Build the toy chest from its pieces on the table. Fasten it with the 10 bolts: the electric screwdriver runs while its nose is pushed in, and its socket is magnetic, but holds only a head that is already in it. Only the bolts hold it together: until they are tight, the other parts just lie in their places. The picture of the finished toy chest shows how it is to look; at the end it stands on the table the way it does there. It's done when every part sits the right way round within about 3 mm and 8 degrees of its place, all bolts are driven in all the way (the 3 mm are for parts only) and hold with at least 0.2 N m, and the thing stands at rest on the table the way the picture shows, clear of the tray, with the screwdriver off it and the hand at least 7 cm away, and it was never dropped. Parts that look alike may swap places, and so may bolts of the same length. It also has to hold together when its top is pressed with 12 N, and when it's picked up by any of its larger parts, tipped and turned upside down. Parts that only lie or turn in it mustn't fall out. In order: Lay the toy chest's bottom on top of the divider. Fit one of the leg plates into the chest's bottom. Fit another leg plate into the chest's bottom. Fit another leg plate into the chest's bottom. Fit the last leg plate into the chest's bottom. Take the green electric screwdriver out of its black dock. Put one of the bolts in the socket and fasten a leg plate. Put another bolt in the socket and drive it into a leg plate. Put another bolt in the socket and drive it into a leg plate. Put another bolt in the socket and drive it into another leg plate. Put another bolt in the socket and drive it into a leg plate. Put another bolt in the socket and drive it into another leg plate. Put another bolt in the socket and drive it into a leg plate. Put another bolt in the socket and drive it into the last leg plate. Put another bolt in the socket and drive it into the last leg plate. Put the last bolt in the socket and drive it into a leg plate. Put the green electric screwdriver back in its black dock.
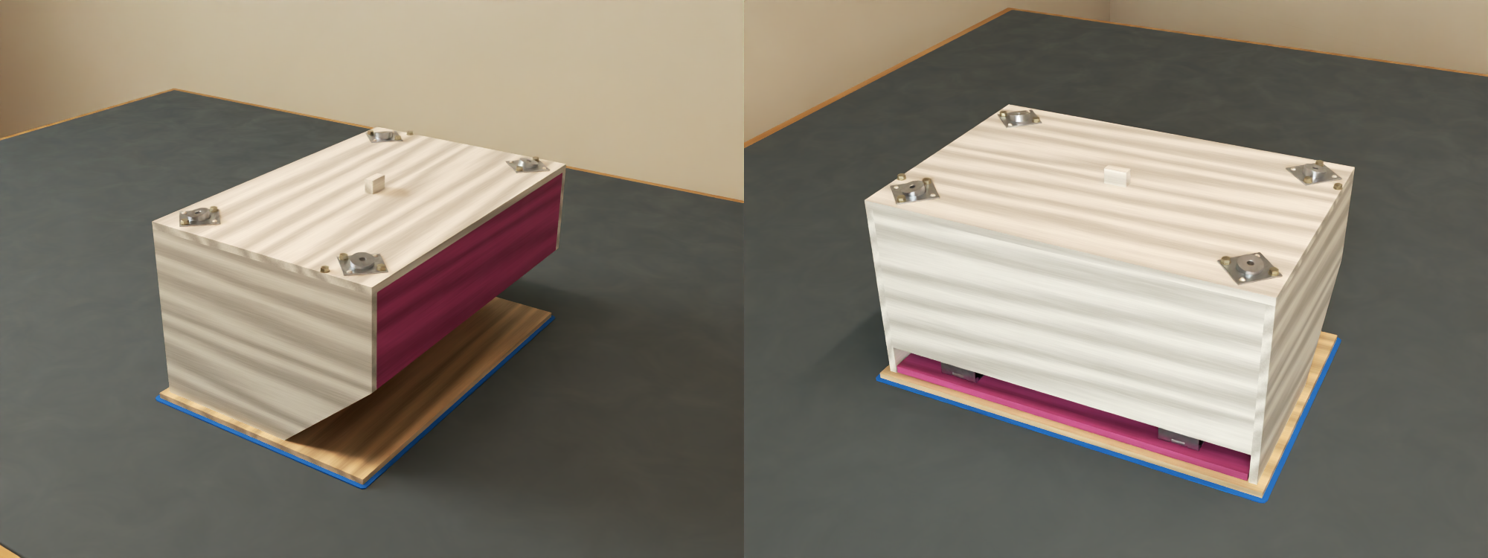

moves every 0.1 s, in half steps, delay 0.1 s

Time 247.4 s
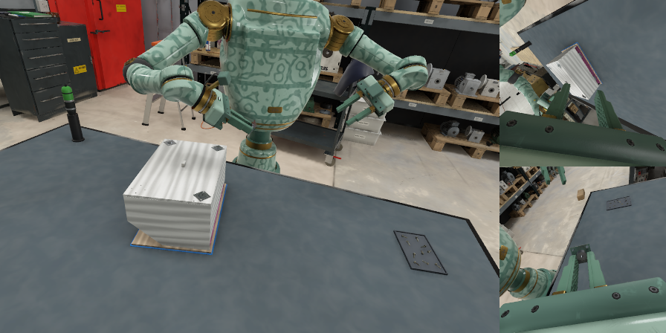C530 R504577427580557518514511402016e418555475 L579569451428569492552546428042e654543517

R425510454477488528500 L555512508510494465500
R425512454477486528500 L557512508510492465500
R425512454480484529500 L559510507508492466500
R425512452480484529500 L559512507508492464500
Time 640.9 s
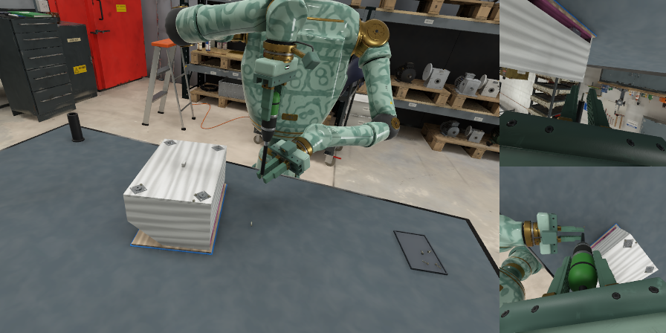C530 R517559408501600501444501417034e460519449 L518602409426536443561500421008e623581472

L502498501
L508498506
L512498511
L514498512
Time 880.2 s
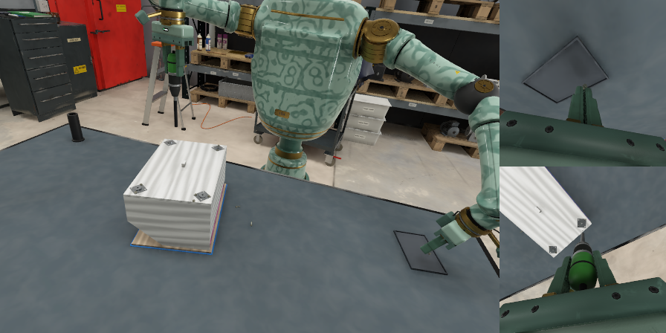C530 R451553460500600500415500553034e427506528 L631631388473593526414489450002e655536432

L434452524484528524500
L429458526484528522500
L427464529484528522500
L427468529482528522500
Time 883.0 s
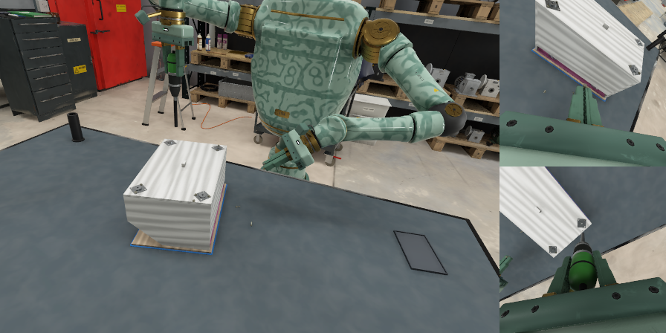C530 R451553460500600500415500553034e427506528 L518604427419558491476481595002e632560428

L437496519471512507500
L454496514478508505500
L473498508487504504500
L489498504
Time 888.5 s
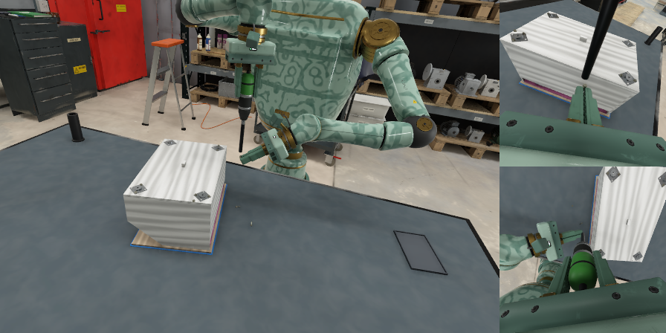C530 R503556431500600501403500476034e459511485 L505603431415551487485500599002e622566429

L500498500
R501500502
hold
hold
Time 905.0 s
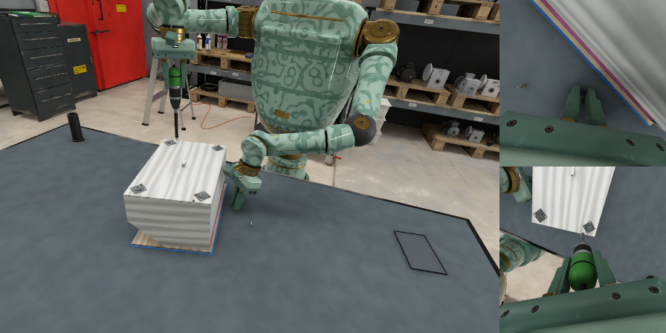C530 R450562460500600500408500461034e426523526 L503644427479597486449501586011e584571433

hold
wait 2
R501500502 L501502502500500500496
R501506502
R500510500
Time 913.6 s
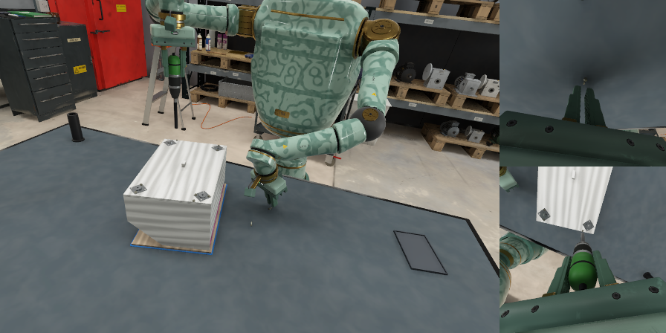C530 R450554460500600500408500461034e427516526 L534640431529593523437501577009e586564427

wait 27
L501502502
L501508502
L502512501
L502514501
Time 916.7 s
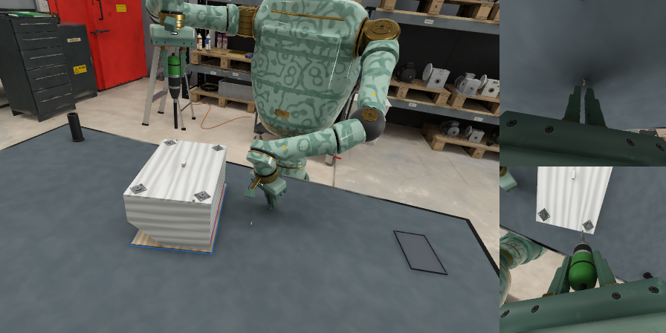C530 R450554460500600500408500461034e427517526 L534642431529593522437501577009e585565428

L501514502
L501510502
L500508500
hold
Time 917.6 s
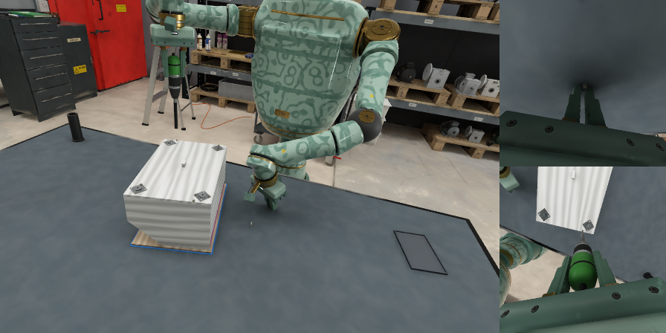C530 R450554460500600500408500461034e427517526 L534644432529593523437501577009e584566429

hold
hold
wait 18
L501500502
L502492501
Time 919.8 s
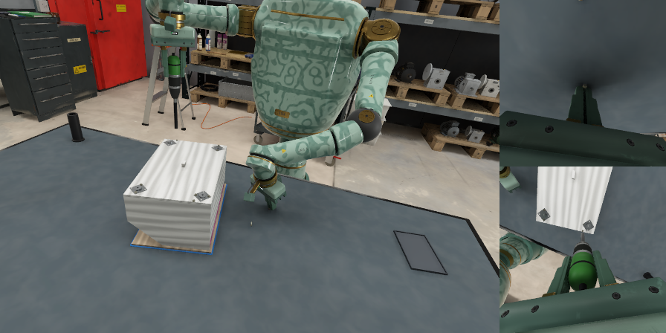C530 R450554460500600500408500461034e427517526 L534644432529593523437501577002e584566429

L500482500499500502500
L498474499499502511500
L496470501498506520500
L494468500496508528500
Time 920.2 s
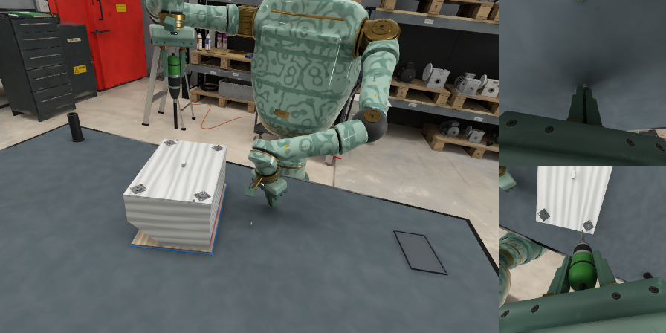C530 R450554460500600500408500461034e427517526 L533638431520596520439496579002e590564426

L489466499495510533500
L489464499496510535500
L487462500493510533500
L485464500492510534500
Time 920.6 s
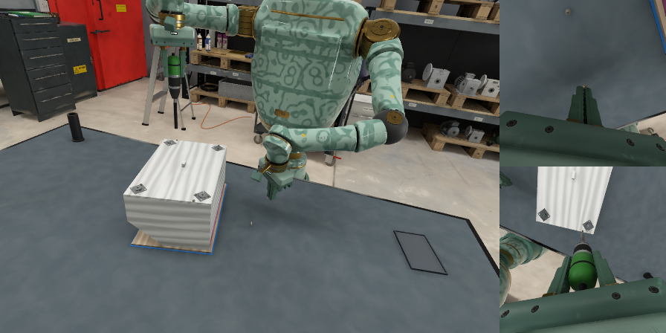C530 R450554460500600500408500461034e427517526 L531632431500599516446487583002e602563424

L484464501492510534500
L483462499492510534500
L481462500490510535500
L479462500487510533500
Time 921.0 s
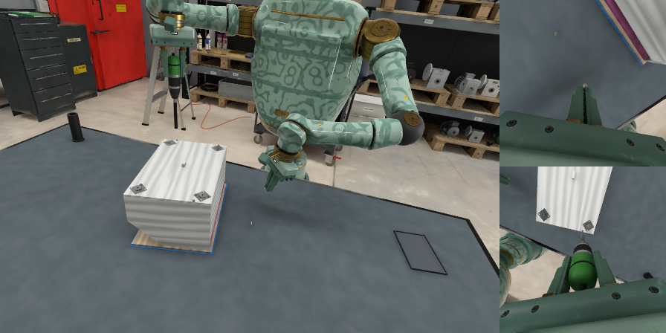C530 R450554460500600500408500461034e427517526 L527623431473596509459480589002e612563425

L478464503487510533500
L477464501487510533500
L475464501485510534500
L473464500485508532500
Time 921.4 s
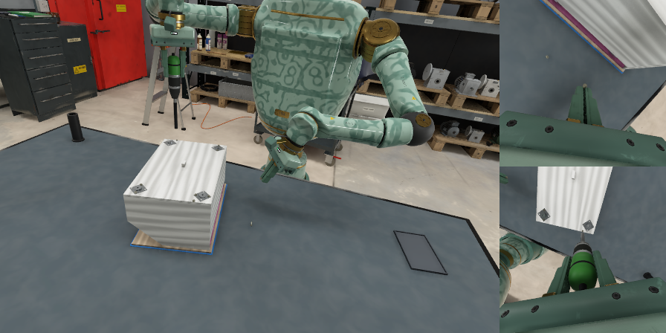C530 R450554460500600500408500461034e427517526 L521616431452588502470482594002e619564427

L471464501483508532500
L470466503483508532500
L469468501483508532500
L466470500482506531500
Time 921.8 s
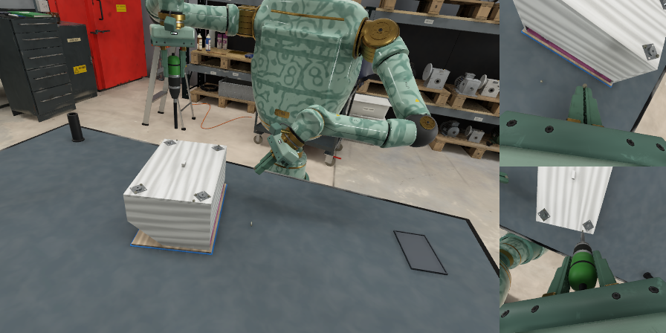C530 R450554460500600500408500461034e427517526 L515610431435576496478487597002e623566429

L465472502480506531500
L463474503480504531500
L465478500482504531500
L471484501484504524500
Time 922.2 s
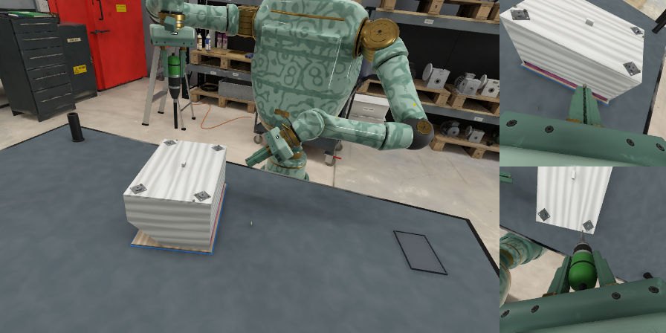C530 R450554460500600500408500461034e427517526 L508604431420559489484496599002e624571434

L479490500488502516500
L489496499494500508500
L498498501
hold
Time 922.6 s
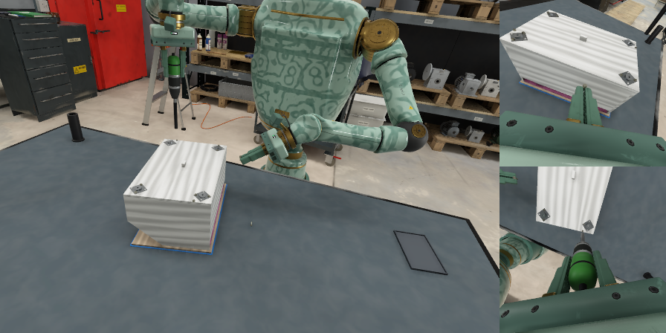C530 R450554460500600500408500461034e427517526 L505603430416552487485500599002e623573436

hold
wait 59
R500498506 L500496500
R494498514 L500492500
R486502529 L501484502e501504502
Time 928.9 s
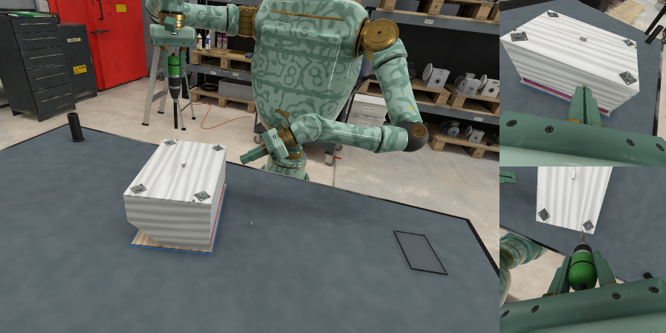C530 R450554461500600500408500461034e426517527 L505603430416552487485500599002e623573435

R476508545 L501474502
R475512547 L501472502
R483514534 L501478502
R493512519e497516518 L500486500
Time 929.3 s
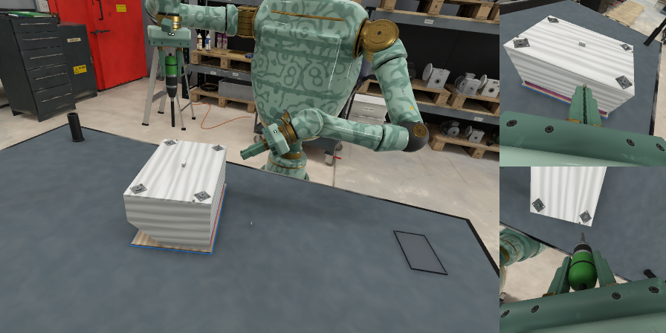C530 R445557469500600500408500461034e424519536 L505598431416552487485501599002e623572435

L500492500501500502500
hold
hold
hold
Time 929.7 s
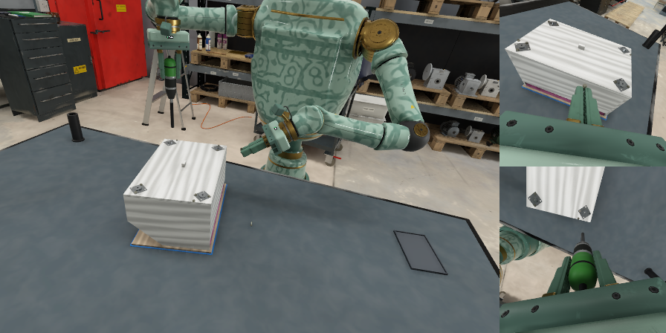C530 R444558471500600500408500461034e424520537 L505597431415552487485500599002e623572435

hold
B501495500
R501498502 B502485500
B503473500
L495500504 B504463500
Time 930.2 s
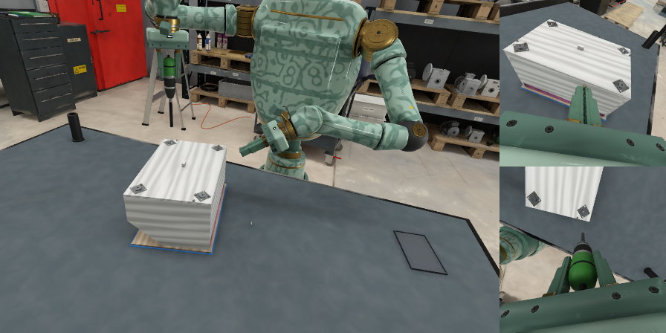C530 R440558473499600501408500461034e418520540 L500597433415551487485500599002e618572437

B505455499
B505449499
B506446500
B506446500
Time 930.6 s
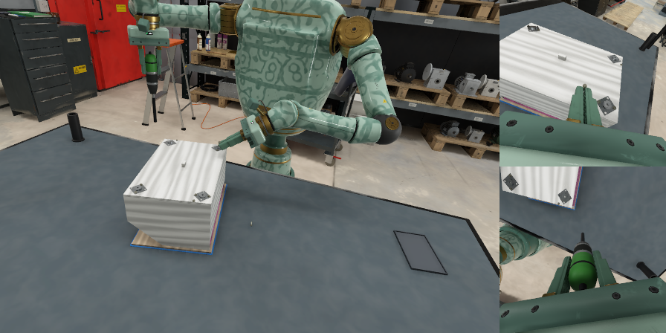C530 R423558481500600500408500461034e399520549 L483597441415552487485500599002e599572446

B506449500
B505454500
R504496499 B504462499
B503472499
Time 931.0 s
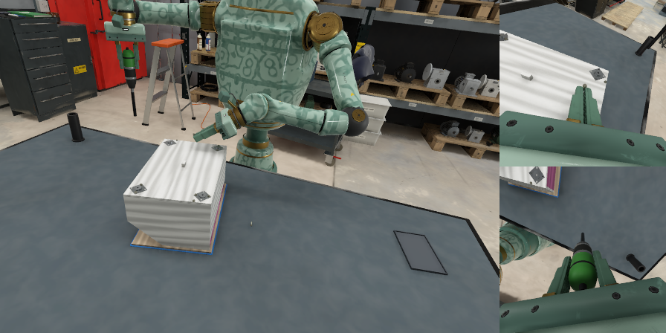C530 R403559490500600500408500461034e382520557 L464597450416552487485500599002e581572454

B502484500
hold
hold
hold
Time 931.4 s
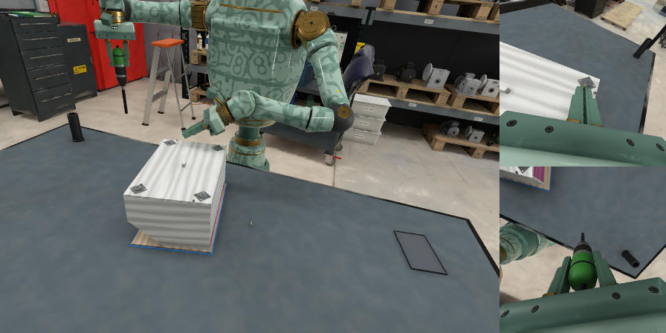C530 R399558492500600500408500461034e378520559 L459597452415552487485500599002e577572456

hold
hold
hold
hold
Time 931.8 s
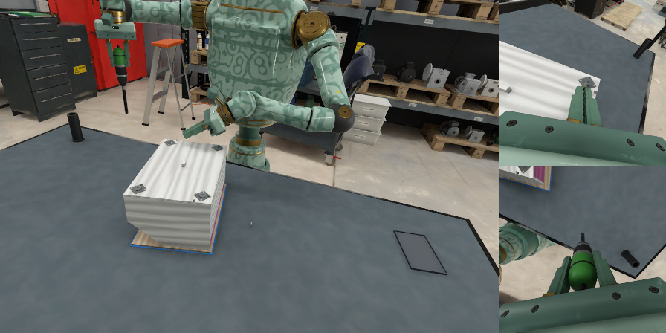C530 R398558493500600500408500461034e378520559 L459597452415552487485500599002e577572456

hold
hold
hold
hold
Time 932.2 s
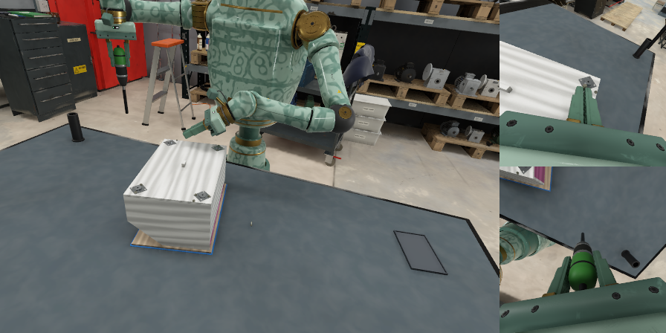C530 R398558493500600500408500461034e378520559 L459597452415552487485500599002e577572456

hold
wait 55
R504496499
R513492494
R526486484500498500500
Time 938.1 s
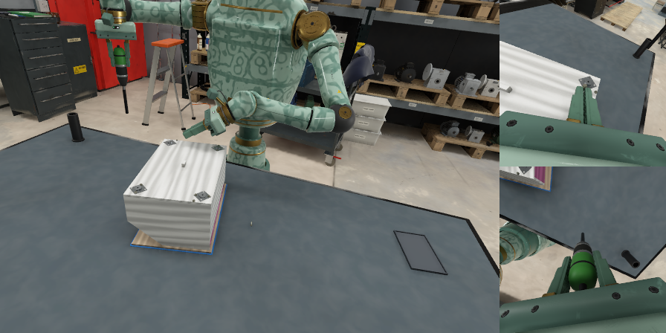C530 R400558492500600500408500461034e378520558 L459597452415552487485500599002e577572456

R545480469500494500500
R562474458500492500500
R578468449500492500500
R587466442500492500500
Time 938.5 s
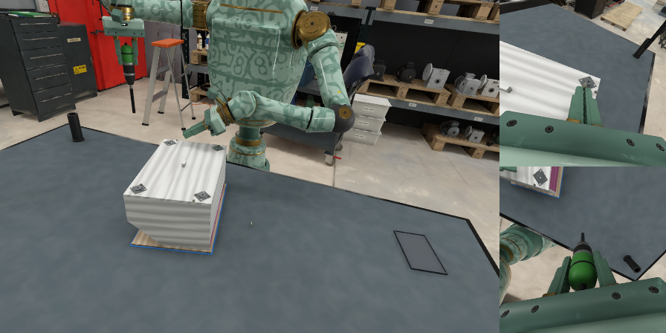C530 R412553484500600501410500457034e382515546 L459597452415552487485500599002e577572456

R591468441500490500500e541476414
R591470441498490501500
R589472441498490499500
R589474441498490499500
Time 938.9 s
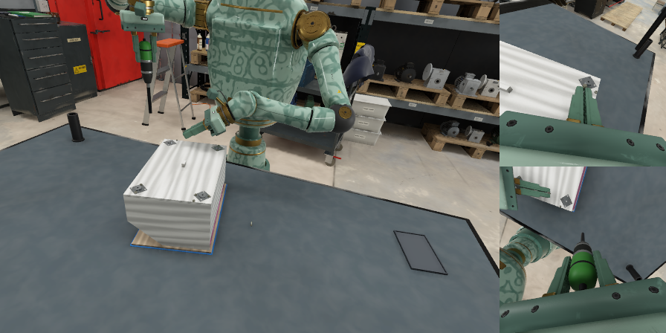C530 R431547471500600501413500451034e392510528 L459597452415552487485500599002e577572456

R591478441500490500500e566484423
R590484439500492500500 Le500500500
R589490441498492501500
R577498449498492499500
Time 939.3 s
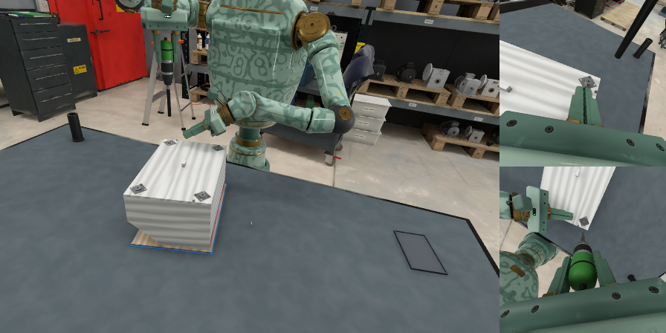C530 R452544456499600501417500444034e407506512 L459597452415552487485500599002e577572456

R554516465498492499500
R529524479
R512522490
R501514498
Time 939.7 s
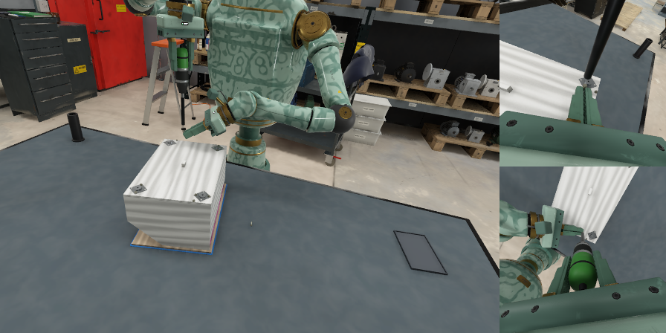C530 R457549452500600500418500442034e414509507 L459597452415552487485500599002e577572456

R501506502
R499504502
hold
R501500502
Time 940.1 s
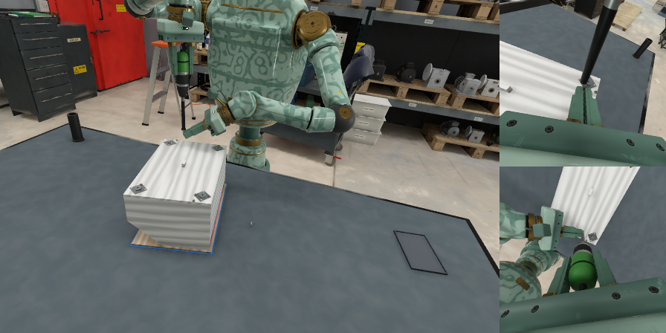C530 R457550452500600500418500442034e414511507 L459597452415552487485500599002e577572456

hold
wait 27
R499500502
R497500505
R497502505e498510501 L501498502
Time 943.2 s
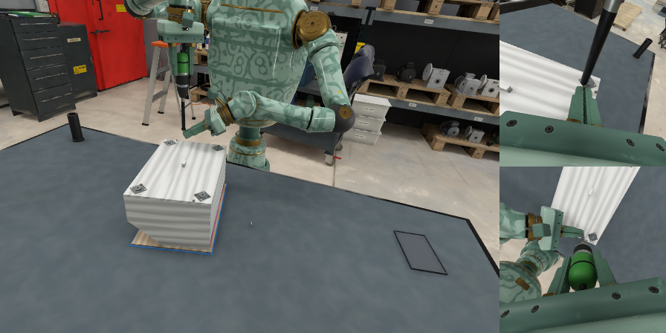C530 R457551452500600500418500442034e413511507 L459597452415552487485500599002e577572456

R499504504
R501504502
R501504502500498500500
R501502502500496500500
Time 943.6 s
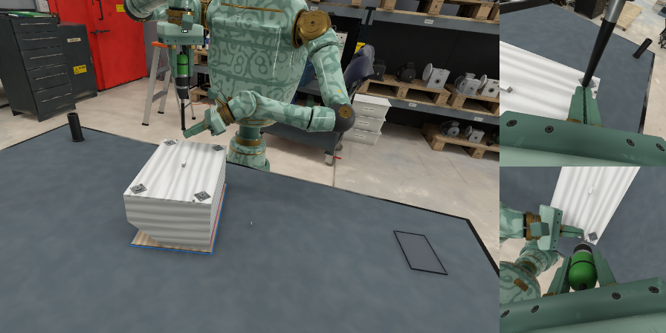C530 R457552453500600500419500442034e413513507 L459597452415552487485500599002e577571456

R501500502500492500500
R501500502500492500500
R501500502500492500500
R500500500500492500500
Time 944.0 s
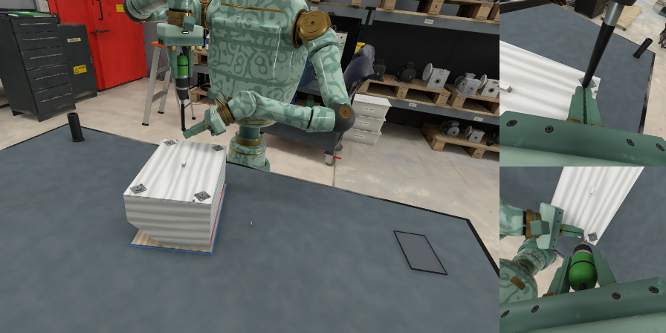C530 R457553453500600500422500437034e413514507 L459597452416552487485500599002e577571456

R501500502500492500500
R501498502500490500500
R501498502500490500500
R501498502500492500500
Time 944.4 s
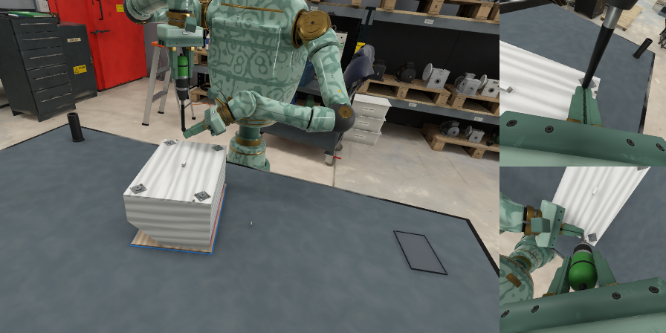C530 R457553453500600501426500433034e413515507 L459597452415552487485500599002e577571456

R502498501500494500500
R501498502500496500500
hold
hold
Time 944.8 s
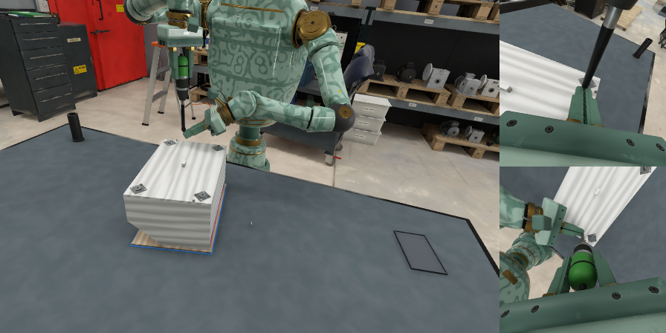C530 R457553453500600500429500430034e413515507 L459597452415552487485500599002e577571456

hold
hold
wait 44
L500500500500500500514
L500500500500500500507
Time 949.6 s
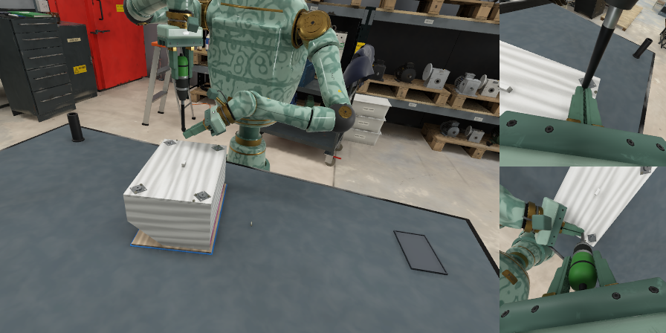C530 R457553453500600501429500430034e413515507 L459597452415552487485500599016e577571456

hold
R502496499 L501498502
hold
hold
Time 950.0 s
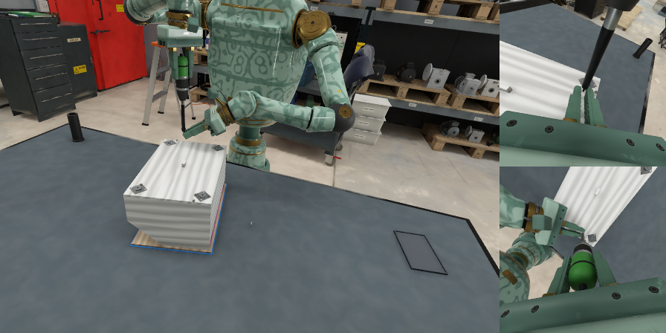C530 R457553453500600501429501430034e413515507 L459597452415552487485500599007e577571456

R501494502 L507500502
R501486502 L516500504
R497484503 L526494504500498500500
R492488502 L536486502501496498500
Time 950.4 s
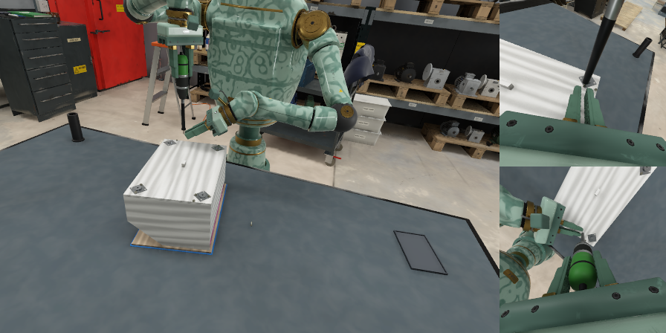C530 R457551453500600501429500430034e413514507 L462597453416552487485500599007e580571457

R480502504 L552480492501492496500
R469516507 L570478476502488493500
R469528507 L583484462504486493500
R479532506 L589494448506484492500e575448500
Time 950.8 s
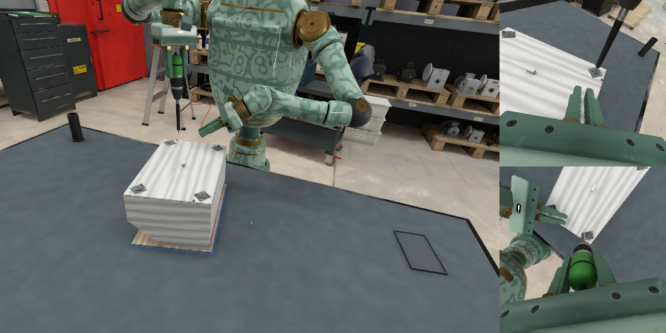C530 R451554454500600500429500430034e409516509 L476593448419556481477499597007e592563456

R490528503 L591508441505482490500
R496518501 L589520437503480491500
R498508501 L584530434504480493500
R501504502 L583540435504480493500
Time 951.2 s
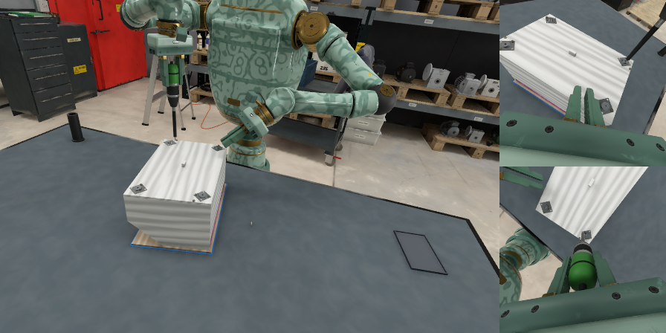C530 R450559454500600501429500430034e408520510 L495596435426561473464497593007e606552458

R501502502 L577548437501482491500
L573558438501482491500
L566568442502480493500
L559576448502480493500
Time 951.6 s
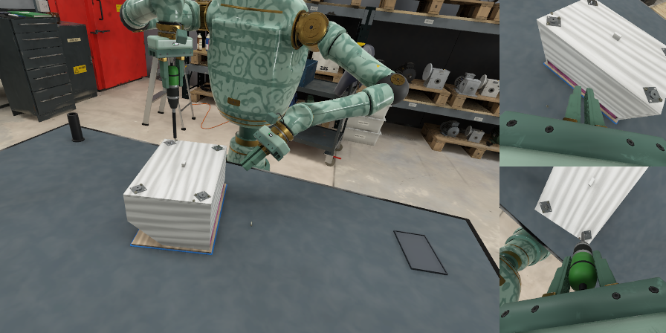C530 R450560454500600501429500430034e408521510 L510609422434566464451498587007e612547460

L552586457502480493500
L543592464501480491500
R500498500 L532590474502480493500
L520582483500484494500e478560525
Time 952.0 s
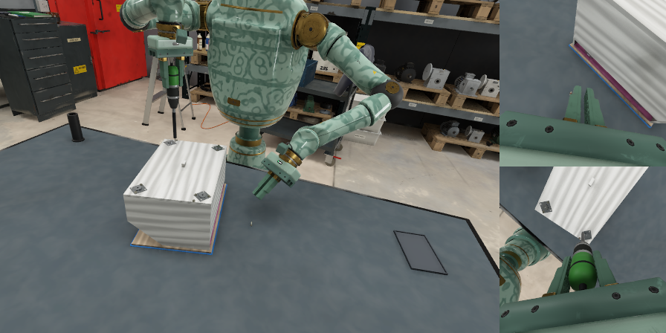C530 R450560454500600501429500430034e408521510 L520628414443570457439499579007e609555463

R501498502 L512566492501488496500
L506546498501490496500
L502526499
L500512500
